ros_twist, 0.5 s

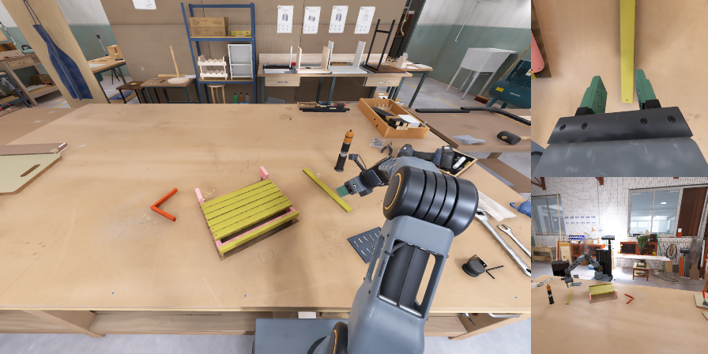R 587 -150 843, 38 40 -84, 58 -81 -12, 46. Base. Camera 25 167 1383, 76 1 -65, 1 -100 0

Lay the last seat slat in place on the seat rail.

twist: {linear: {x: 0.133, y: 0.069, z: -0.064}, angular: {x: -0.55, y: 0.67, z: -0.07}}
gripper: {position: 0.046}
cmd_vel: {linear: {x: 0.000, y: 0.000}, angular: {z: 0.000}}
